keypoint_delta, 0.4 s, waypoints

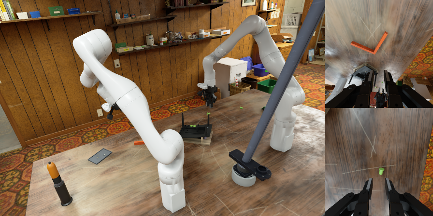R 279 619 1264, 0 100 -1, -43 1 90, 28. L -216 516 966, 49 86 17, -49 11 86, 23. Camera 708, -4 44 90, 100 9 0

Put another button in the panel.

R507528509491501497510501504 L500500500500500500500500500
